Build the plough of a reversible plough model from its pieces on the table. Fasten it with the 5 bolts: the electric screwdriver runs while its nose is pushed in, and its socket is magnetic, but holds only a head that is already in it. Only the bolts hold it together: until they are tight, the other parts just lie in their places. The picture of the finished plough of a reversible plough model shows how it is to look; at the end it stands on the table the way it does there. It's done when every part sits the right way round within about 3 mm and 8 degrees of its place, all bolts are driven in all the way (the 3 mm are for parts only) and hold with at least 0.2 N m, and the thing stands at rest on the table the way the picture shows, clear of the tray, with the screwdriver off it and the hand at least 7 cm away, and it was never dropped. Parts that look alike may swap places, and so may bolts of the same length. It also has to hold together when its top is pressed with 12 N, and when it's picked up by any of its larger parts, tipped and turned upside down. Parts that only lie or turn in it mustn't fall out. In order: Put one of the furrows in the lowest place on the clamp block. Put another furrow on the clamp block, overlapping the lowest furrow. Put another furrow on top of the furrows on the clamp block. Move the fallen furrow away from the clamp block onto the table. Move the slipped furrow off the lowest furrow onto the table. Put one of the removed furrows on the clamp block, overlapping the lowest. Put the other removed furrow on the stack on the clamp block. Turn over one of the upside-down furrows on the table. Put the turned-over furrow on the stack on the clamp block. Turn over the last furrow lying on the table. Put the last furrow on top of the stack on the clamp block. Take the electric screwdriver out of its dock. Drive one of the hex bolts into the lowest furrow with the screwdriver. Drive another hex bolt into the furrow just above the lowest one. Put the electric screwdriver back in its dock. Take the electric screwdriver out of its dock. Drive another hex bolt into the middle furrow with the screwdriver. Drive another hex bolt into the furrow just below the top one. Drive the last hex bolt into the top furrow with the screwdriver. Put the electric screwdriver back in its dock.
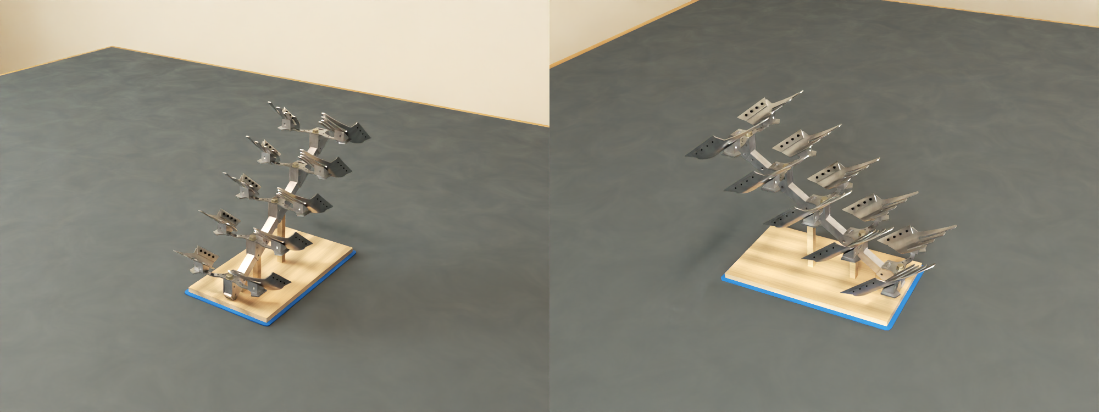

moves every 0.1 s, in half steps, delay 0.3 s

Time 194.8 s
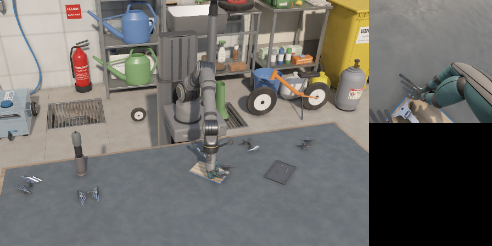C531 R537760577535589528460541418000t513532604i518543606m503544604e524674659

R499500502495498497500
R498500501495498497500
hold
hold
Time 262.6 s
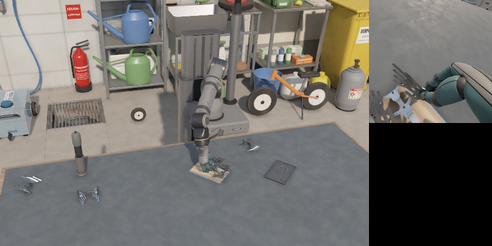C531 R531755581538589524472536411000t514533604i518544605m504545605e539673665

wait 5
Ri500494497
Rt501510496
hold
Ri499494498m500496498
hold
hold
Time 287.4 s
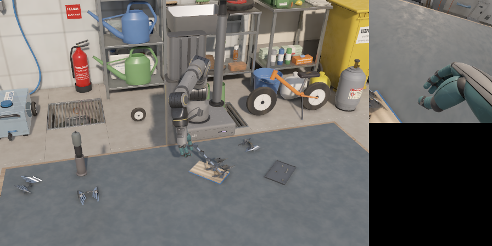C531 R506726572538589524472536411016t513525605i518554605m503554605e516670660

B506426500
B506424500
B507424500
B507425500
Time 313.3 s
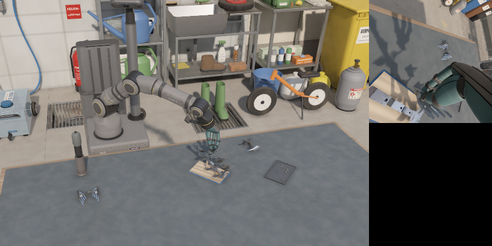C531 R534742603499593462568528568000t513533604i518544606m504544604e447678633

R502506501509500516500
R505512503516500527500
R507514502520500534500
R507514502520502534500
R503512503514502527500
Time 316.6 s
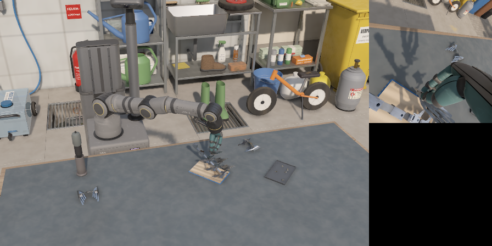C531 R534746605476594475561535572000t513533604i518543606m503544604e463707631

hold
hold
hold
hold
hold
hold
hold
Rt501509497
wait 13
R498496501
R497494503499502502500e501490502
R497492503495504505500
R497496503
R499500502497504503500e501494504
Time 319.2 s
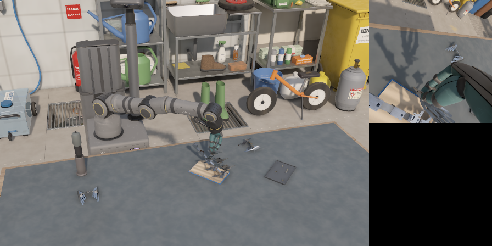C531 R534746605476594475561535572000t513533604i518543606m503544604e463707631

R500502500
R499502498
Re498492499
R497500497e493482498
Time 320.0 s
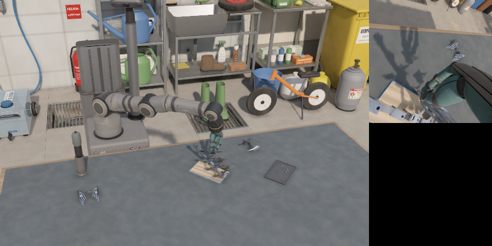C531 R534746605473593474562538569000t513533604i518543606m503544604e463705632

hold
R498500501
R498498501499500498500m500496498
hold
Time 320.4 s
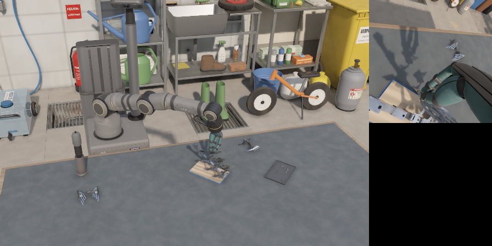C531 R533746605474593474562537569000t513533604i518543606m503544604e462702632

R498498501
hold
Rm501497498
hold
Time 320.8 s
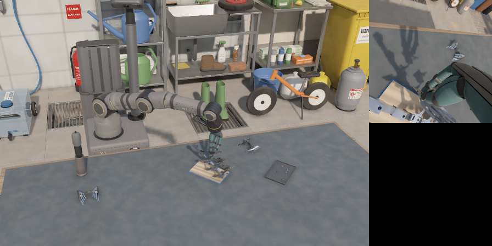C531 R533746605474593474562537569000t513533604i518543606m503544604e461700632

hold
hold
hold
hold
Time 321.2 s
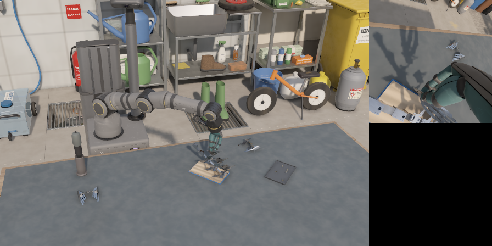C531 R534746605474593474562537569000t513533604i518543606m504544604e461699632

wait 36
Rm500497499
hold
hold
hold
hold
hold
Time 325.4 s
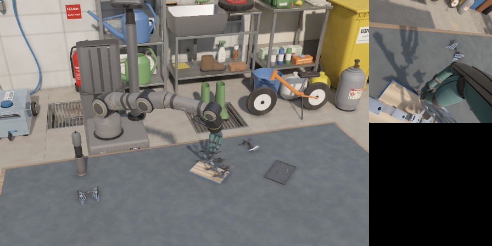C531 R534746605474593474562537569000t513533604i518543606m504544604e461699632

hold
hold
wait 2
Rt501509496i499494497m500498499
hold
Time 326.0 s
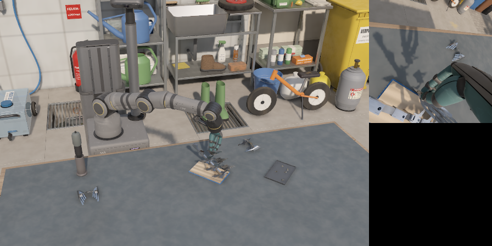C531 R534746605474593474562537569000t513533604i518543606m504544604e461699632

Rt501507498
hold
hold
hold
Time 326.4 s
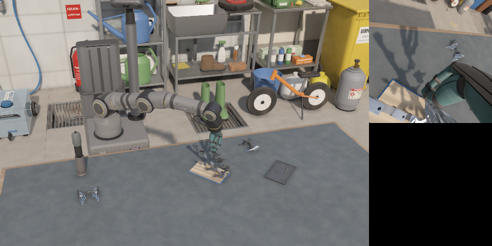C531 R534746605474593474562537569000t513537603i517541604m504543604e461699632

Ri500494498
hold
Rm500499500
hold
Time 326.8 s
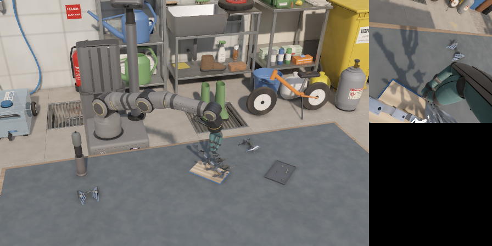C531 R534746605474593474562537569000t512538603i517541604m504543604e461699632

hold
Rm500498499
Rt502506497
hold
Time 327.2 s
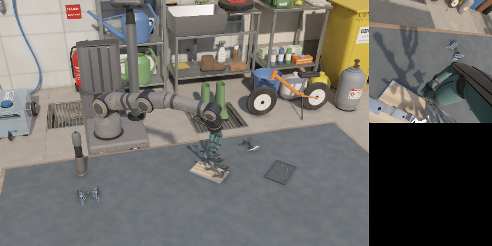C531 R534746605474593474562537569000t512538603i518541605m504543604e461699632

Ri499494498
hold
Rm500499500
hold
hold
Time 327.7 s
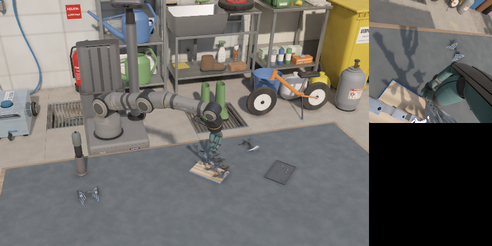C531 R534746605474593474562537569000t512538603i518541605m504542604e461699632

Rt502507498
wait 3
Rm500498499
Rt502507497
hold
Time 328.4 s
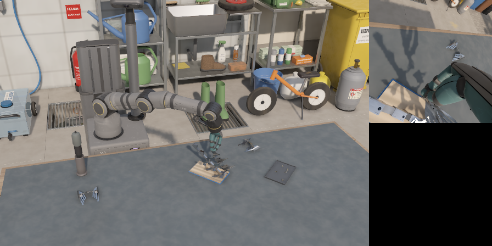C531 R534746605474593474562537569000t511538603i517540605m503542604e461699632

hold
hold
hold
hold
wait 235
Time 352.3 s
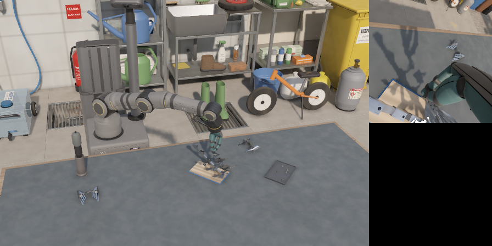C531 R534746605474593474562537569000t511538603i517539605m503542604e461699632

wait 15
R499500498501502498500t502506498i500496498m500499499
R503502497500506494500t502502500i500500499m500500501
R507504494502510491500t502493501i501509501m500507501
R509504495503512489500t502493501i500508501m500506501
R509504493505514486500t501493501i500508500m500506500
R509500493504516484500t500495500i500506500m500504500
R506498492503516482500t500497500
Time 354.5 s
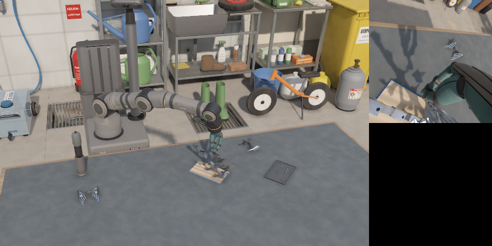C531 R534747605476594474565535567000t512536604i517541605m503543605e460698631

R504496491503516482500t500499500i500502500m500501500
R502496491503516482500t500499500i500501500m500501500
R501496489504516484500
R502496491504516484500
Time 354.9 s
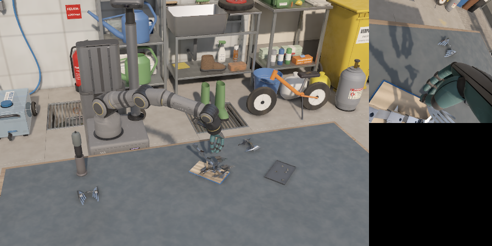C531 R536747604481596478573529563008t512529604i518549605m503550605e457693630

R500496492504516484500
R500494492504516484500
R499494490504518484500
R499494490504516484500
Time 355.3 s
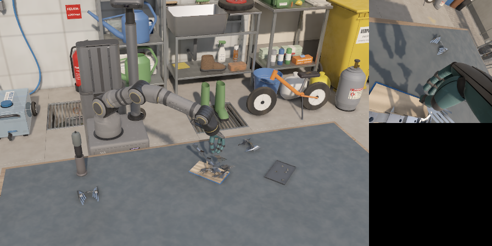C531 R537747603488597481580521556010t513528604i518550605m503551605e453688630

R501494489503516487500
R500494492503512489500
hold
hold
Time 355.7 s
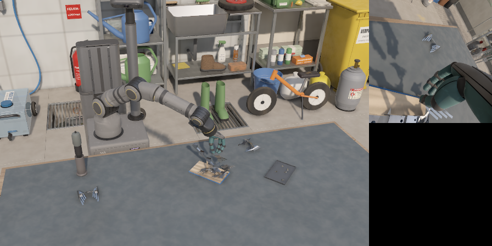C531 R538747602495599484586513549010t513528604i518550605m503551605e449683629

hold
hold
hold
hold
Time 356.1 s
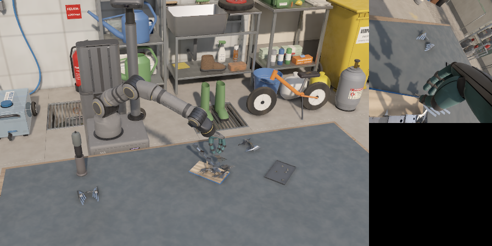C531 R538746601498599486589508545010t513528604i518550605m503551605e447682629

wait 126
R498496499
R498488501
R499476502
R497456505
R498434507
R496416507499502498500
R497410505498506499500
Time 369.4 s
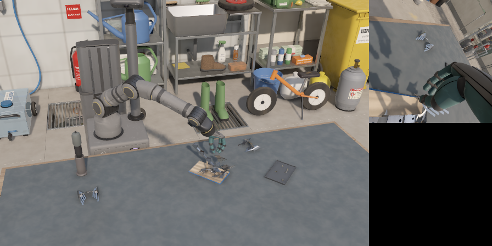C531 R538745601498599486589508545010t512528604i518550605m503551605e447681629

R496418501495512495500
R497434497494520493500
R498456492491530490500
R499476490489538489500
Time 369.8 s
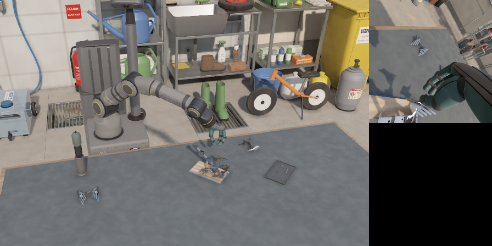C531 R538734602499599485590507544010t512528604i518550605m503551605e446678631

R499488488486542487500
R499496488486544485500
R498498486486546485500
R499500488486546485500
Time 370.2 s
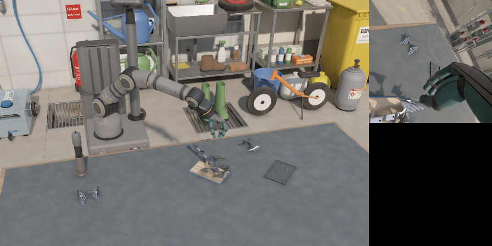C531 R538725601501598481595505530010t513528604i518550605m503551605e443673635

R501498487484546486500
R501498489484546486500
R501498489483546484500
R499498490485546483500t500499500i500501500
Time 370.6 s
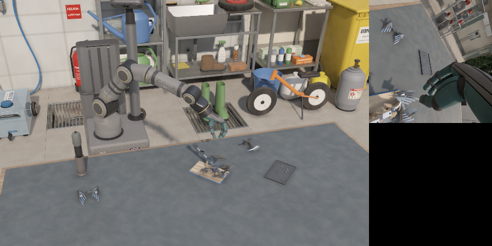C531 R538725599502596473600499506010t512528604i518550605m503551605e440668642

R499498488485546483500
R501498487486546485500t500499500i500501500m500501500
R503500487486546485500i500501500
R503498487486548485500t500499500i500501500m500502500
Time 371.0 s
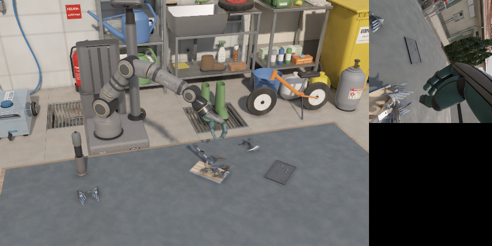C531 R538725597502593464598491481010t512528604i518550605m503551605e441666650

R503498487484546486500
R503502489484544486500e548542574
R502514491486540487500
R502528493489534489500
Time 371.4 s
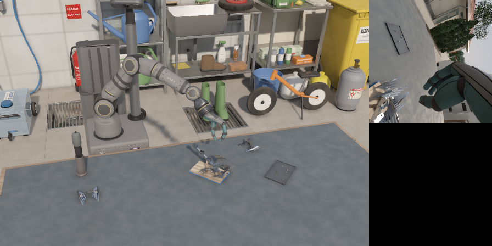C531 R538725594499590457589482459012t512527604i518552605m503552605e446668660

R500548494492524492500
R500562494494514493500
R497570497
R498568499498504499500
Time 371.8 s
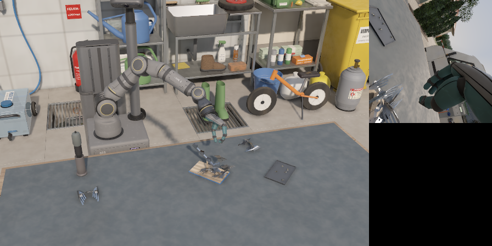C531 R539727592495587451576472441014t512526604i518552605m503553605e453675670

R498554499
R498538499
R498522499
R498510499
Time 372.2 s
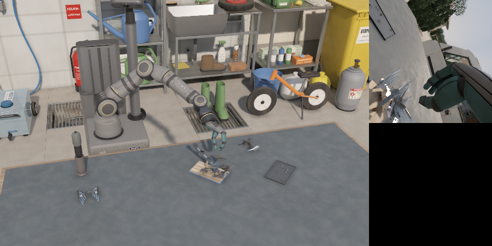C531 R539737592494586449571468438014t512526604i518552605m503553605e458682675

hold
hold
hold
hold
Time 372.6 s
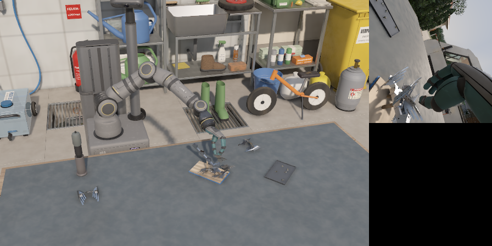C531 R539742592493586449571468437014t512526604i518552605m503553605e460685676

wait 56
R498504494
R497510488
R495522483
R496530476500498500500
R495532474
R495530474
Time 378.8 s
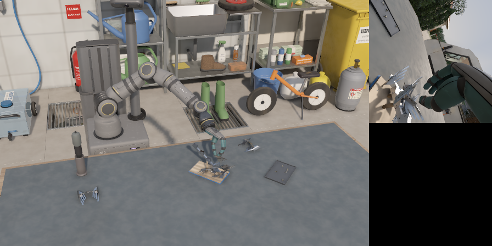C531 R539743591493586449571468437014t512526604i518552605m503553605e460685676

R494524479
R495522483
R496518485
R498518486
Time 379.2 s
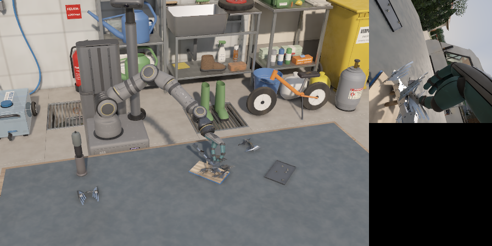C531 R538748587494586449572468438014t512526604i518552605m503553605e462687674

R499514490
R498510492
hold
hold
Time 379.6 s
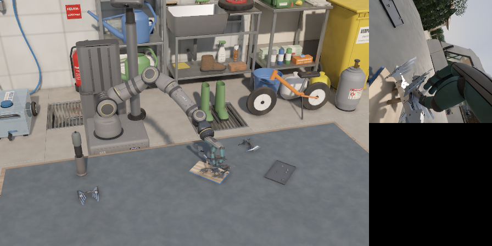C531 R538751585494586449572468438014t512526604i518552605m503553605e463690673

hold
R499500498
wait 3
Rt500502500i500497500m500497500
Rt500504500i500496500m500496500
